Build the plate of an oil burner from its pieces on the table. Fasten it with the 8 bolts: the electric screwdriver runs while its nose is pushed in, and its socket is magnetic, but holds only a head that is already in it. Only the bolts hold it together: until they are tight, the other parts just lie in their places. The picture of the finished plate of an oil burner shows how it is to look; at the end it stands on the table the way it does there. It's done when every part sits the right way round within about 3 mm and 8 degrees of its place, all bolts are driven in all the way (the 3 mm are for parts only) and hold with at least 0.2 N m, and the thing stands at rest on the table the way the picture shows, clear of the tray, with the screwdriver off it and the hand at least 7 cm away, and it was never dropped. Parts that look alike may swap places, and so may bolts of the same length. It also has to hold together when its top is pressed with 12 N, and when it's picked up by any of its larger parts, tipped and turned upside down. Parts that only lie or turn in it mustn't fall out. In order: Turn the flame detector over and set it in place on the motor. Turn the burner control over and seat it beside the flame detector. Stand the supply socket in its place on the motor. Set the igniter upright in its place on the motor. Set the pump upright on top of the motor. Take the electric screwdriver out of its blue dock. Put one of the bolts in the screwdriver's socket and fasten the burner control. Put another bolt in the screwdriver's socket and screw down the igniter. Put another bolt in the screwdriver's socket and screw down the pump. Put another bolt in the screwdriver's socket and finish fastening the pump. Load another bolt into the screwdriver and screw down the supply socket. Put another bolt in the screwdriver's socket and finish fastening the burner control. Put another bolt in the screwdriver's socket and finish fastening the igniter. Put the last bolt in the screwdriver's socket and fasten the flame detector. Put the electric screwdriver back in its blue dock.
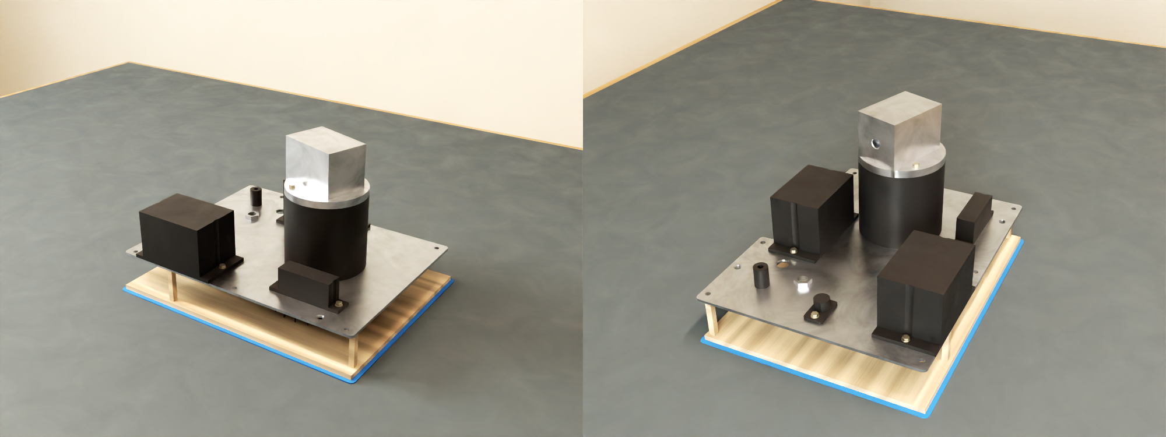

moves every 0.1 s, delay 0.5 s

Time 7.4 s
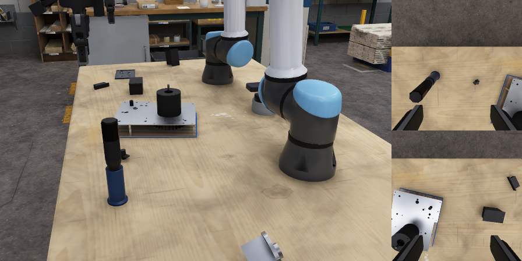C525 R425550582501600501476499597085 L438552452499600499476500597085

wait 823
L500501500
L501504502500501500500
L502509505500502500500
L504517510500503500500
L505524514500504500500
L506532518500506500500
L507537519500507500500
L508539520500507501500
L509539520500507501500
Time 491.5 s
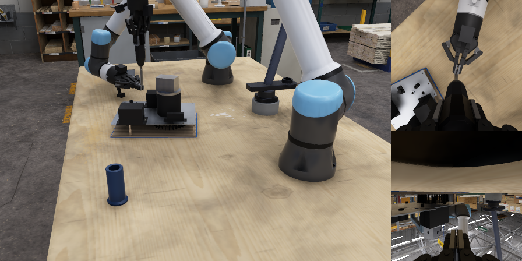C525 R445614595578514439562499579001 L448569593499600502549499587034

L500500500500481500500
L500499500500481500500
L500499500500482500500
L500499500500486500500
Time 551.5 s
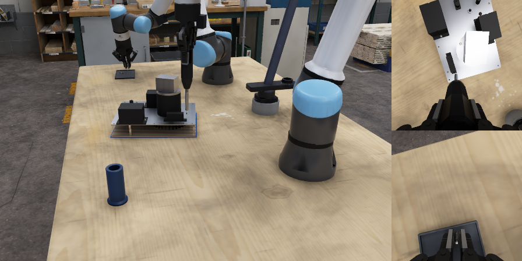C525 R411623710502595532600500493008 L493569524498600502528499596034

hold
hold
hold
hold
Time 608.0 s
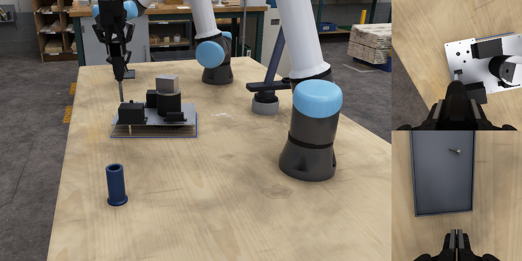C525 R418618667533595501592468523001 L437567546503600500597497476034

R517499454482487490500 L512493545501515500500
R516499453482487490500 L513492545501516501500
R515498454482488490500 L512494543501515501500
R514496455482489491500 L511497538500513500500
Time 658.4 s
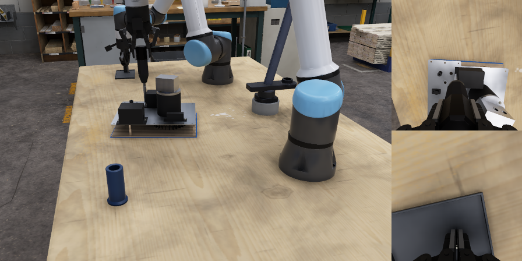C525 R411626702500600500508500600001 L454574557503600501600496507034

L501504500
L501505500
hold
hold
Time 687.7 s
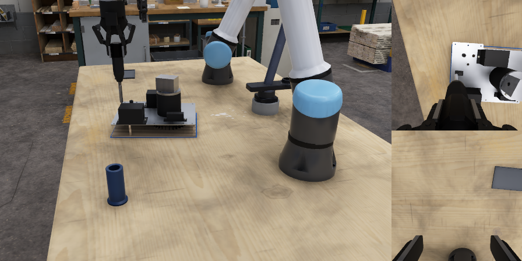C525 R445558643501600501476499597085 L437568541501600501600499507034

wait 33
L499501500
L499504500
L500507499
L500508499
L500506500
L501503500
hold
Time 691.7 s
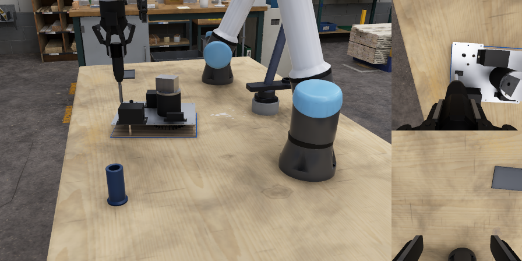C525 R445558643501600501476499597085 L437569541501600501600499507034

hold
hold
hold
hold
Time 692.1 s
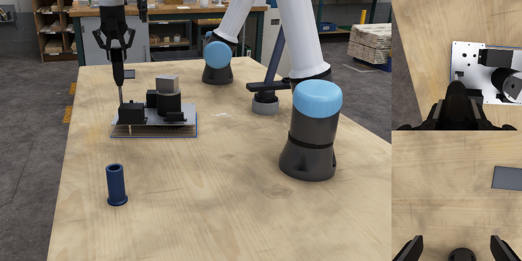C525 R445558643501600501476499597085 L437572541501600501600499507034

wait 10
L500500500
L500502500
L500502500
L500501500
hold
hold
hold
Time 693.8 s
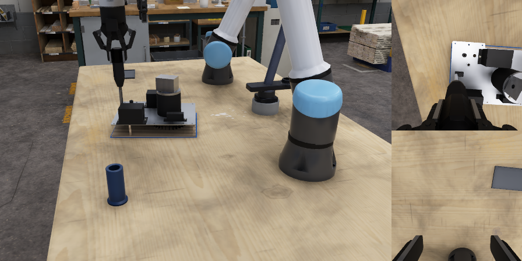C525 R445558643501600501476499597085 L437573541501600501600499507034

hold
hold
hold
hold
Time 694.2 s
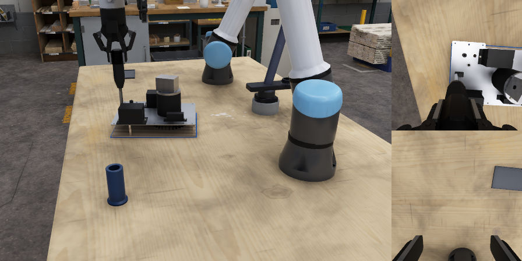C525 R445558643501600501476499597085 L437574541501600501600499507034

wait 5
L500500500
L500502500
L500504500
L500505500
L500505500
L500506500
L500506500
hold
hold
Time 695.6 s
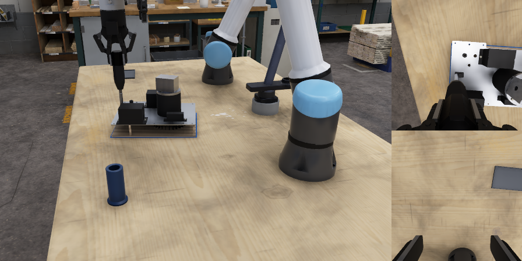C525 R445558643501600501476499597085 L437575541501600501600499507034

L500505500
hold
hold
L501505500
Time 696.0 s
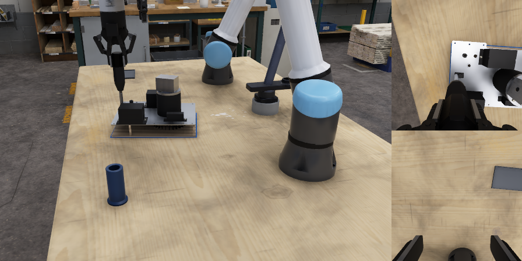C525 R445558643501600501476499597085 L437576541501600501600499507034

hold
L500505500
hold
L500505500
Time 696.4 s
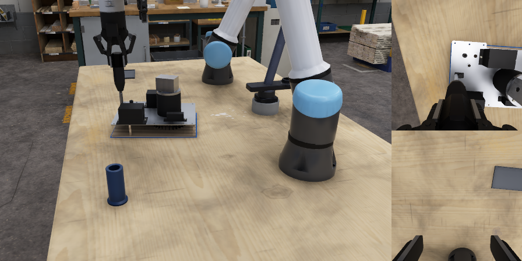C525 R445558643501600501476499597085 L437576541502600501600498507034

hold
hold
L500505500
hold
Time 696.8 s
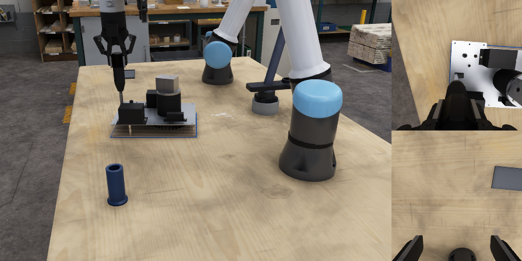C525 R445558643501600501476499597085 L437577541501600501600498507034

hold
L501505500
hold
L500505500
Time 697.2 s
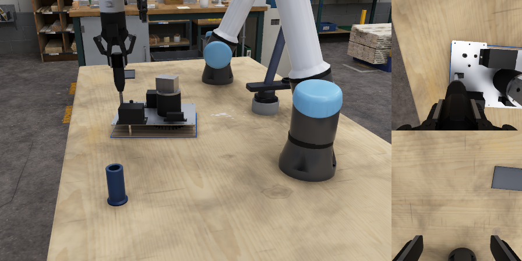C525 R445558643501600501476499597085 L437577541501600501600498507034

L500505500
hold
hold
L500505500
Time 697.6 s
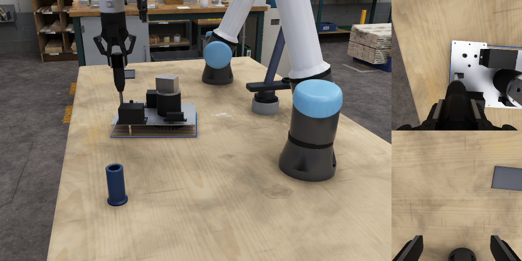C525 R445558643501600501476499597085 L437577541501600501600499507034

hold
L500506500
hold
L501505500
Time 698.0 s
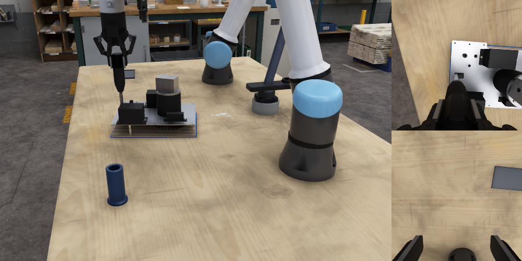C525 R445558643501600501476499597085 L437577541501600501600499507034

hold
hold
L500505500
hold
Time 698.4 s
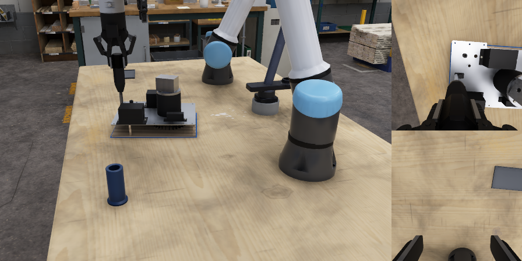C525 R445558643501600501476499597085 L437577541502600501600498507034

hold
hold
L500505500
hold
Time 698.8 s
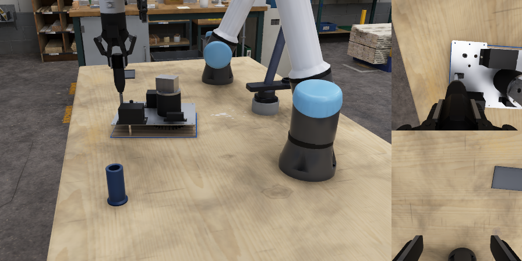C525 R445558643501600501476499597085 L437577541501600501600499507034

hold
L501505500
hold
L500505500
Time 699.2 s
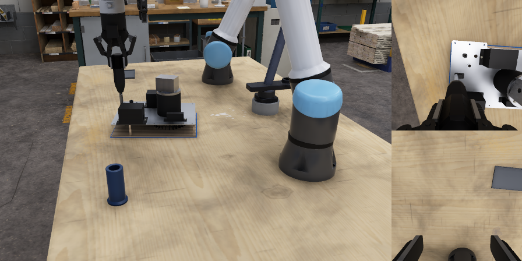C525 R445558643501600501476499597085 L437577541501600501600499507034

hold
L500506500500501500500
hold
hold
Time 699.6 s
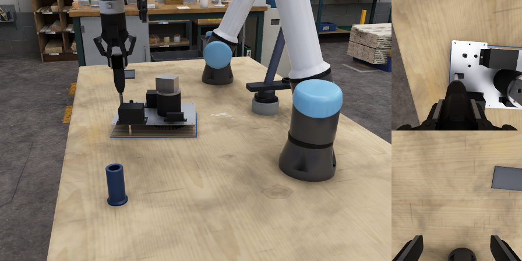C525 R445558643501600501476499597085 L437578541501600501600499507034

hold
hold
hold
hold
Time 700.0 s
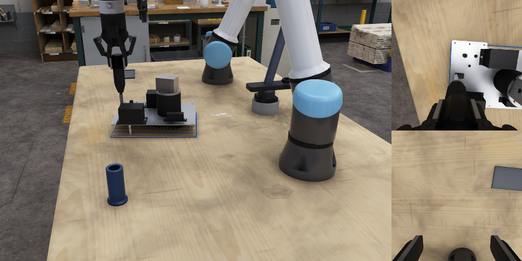C525 R445558643501600501476499597085 L437578541501600501600498507034

hold
hold
hold
hold
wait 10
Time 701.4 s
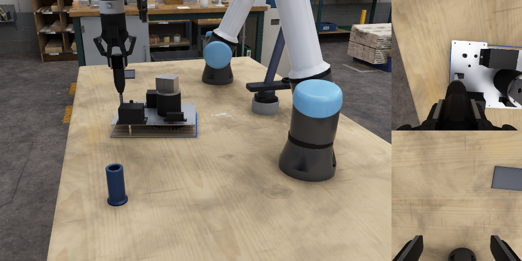C525 R445558643501600501476499597085 L437578541501600501600498507034

hold
hold
hold
hold
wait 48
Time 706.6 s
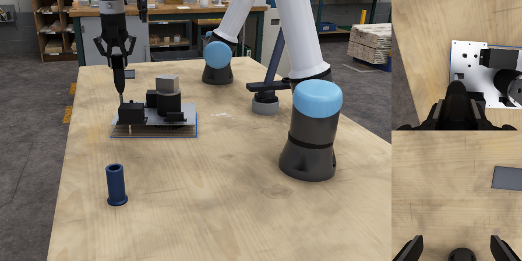C525 R445558643501600501476499597085 L437578541501600501600498507034

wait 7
L501505500
L501504500
L500502499
L499498499
L498494499
L498487495
L498478490
L500472483
L502471475
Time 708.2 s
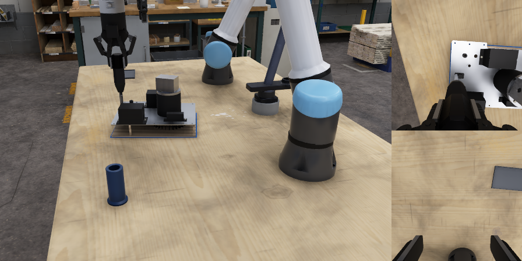C525 R445558643501600501476499597085 L437577541502600501600498507034

L504471467
L505476462
L506484459
L507491456500500500500
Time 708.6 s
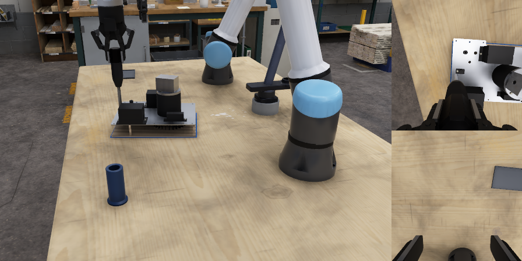C525 R445558643502600501476499597085 L436569536501600501600499507034

L508497456
L508499454
L508499452
L508499453
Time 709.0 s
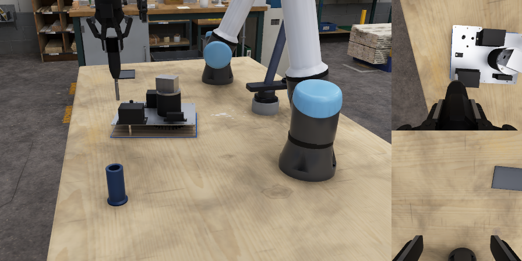C525 R445558643501600501476499597085 L439559520501600501600499507034

L507499452
L507499453
L507498454
L507498454
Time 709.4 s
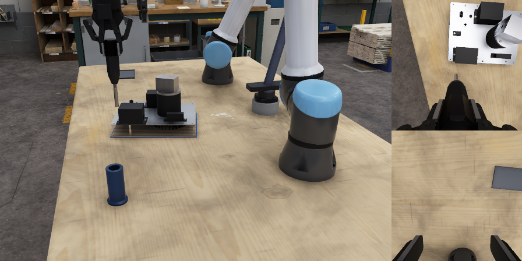C525 R445558643502600501476499597085 L442559500501600502600499507034

L508498454
L508500453500500500500
L508500453
L508500455
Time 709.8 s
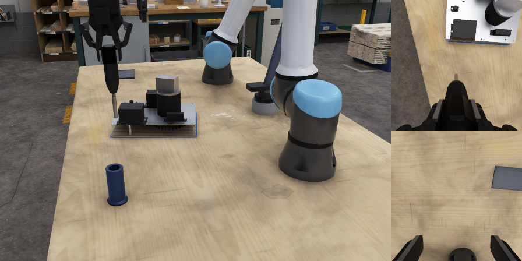C525 R445558643501600501476499597085 L446559479501600501600499507034

L508499456
L508499456
L509500459
L509502464
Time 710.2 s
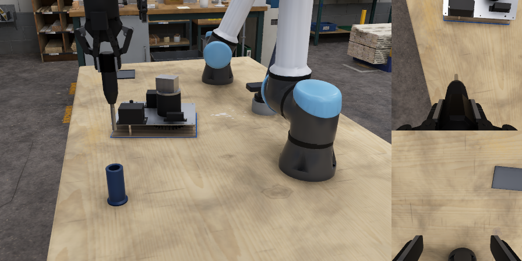C525 R445558643501600501476499597085 L449559458501600502600499507034

L506504471499500501500
L503507478
L502508489
L502508496
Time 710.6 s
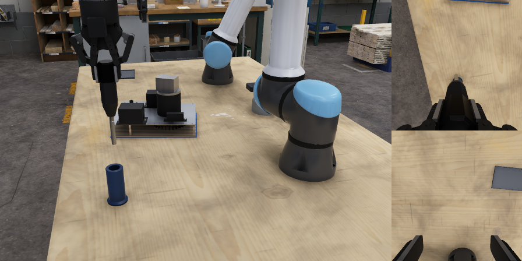C525 R445558643501600501476499597085 L453559439501600502600499507034

L501504499
hold
hold
hold
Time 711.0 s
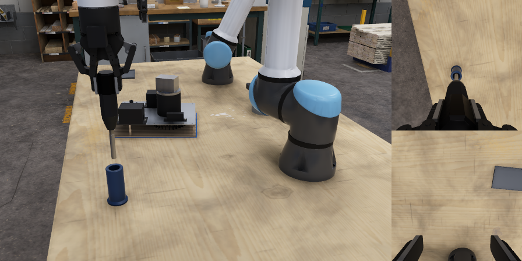C525 R445558643501600501476499597085 L455562430500600501600500507034

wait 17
L500500500
L499503500
L499508500
L500516499
L500523499
L499528500
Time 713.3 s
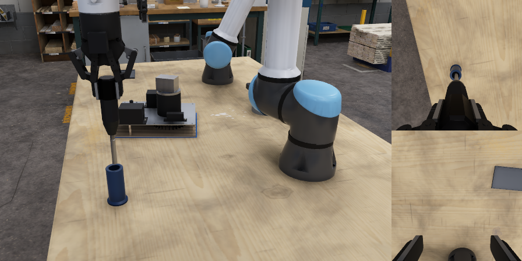C525 R445558643501600501476499597085 L455564429500600501600500507034

L500529500
L500528500
L500523500
L500516500
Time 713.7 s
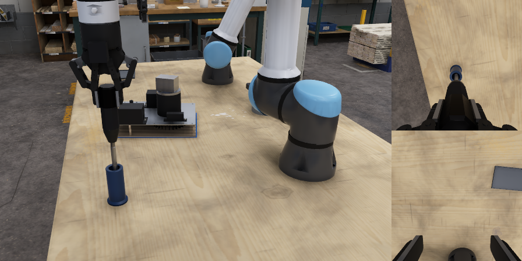C525 R445558643501600501476499597085 L455571429500600501600500507034

L500511500
L500506500
L501503501
hold
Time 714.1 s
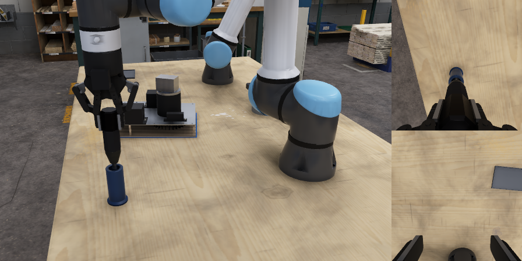C525 R445558643501600501476499597085 L455584429500600501600500507034

hold
hold
hold
hold
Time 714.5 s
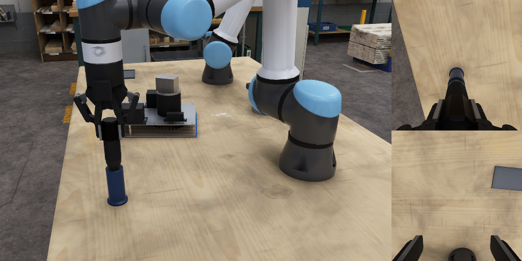C525 R445558643501600501476499597085 L455587428500600500600500507034

L500501501502500499526
L500502501
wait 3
L500498500
L500495500500500500525
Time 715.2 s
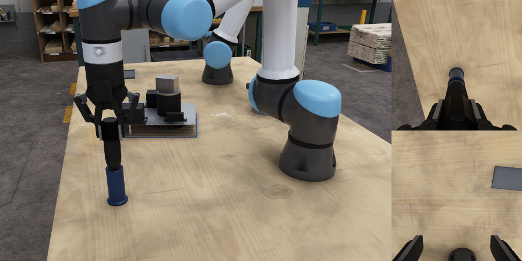C525 R445558643501600501476499597085 L455587429500600500600500507042

L499490500
L499485500
L500479500
L500474500
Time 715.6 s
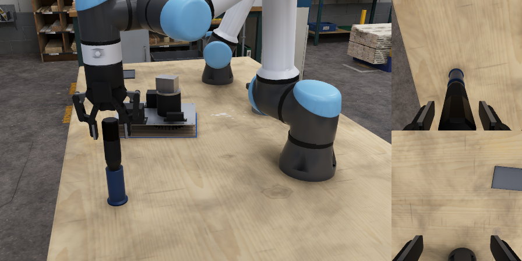C525 R445558643501600501476499597085 L455587429500600501600499507060

L501473500
L501477499
L501483499
L500488500
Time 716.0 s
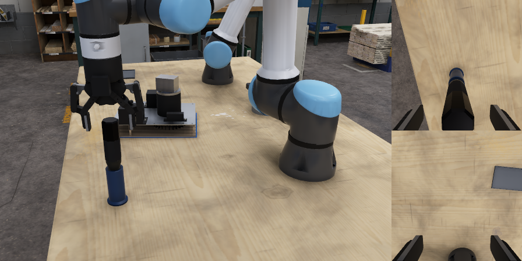C525 R445558643501600501476499597085 L455583429500600501600500507085

L500493500
L500498500
hold
hold
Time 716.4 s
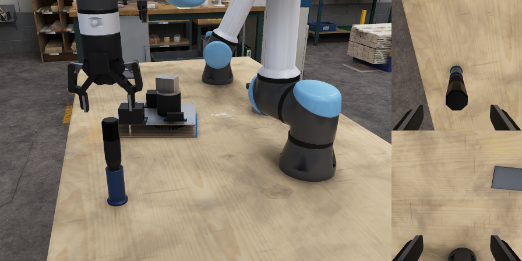C525 R445558643501600501476499597085 L455572429500600501600500507085

hold
hold
hold
hold
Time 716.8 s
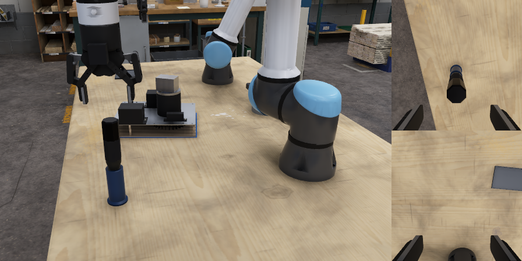C525 R445558643501600501476499597085 L455569428500600501600500507085

hold
hold
hold
hold
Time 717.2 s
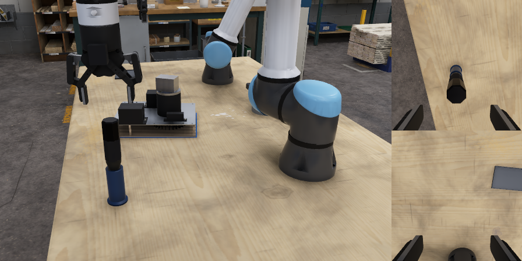C525 R445558643501600501476499597085 L455569429500600501600499507085

hold
hold
hold
hold
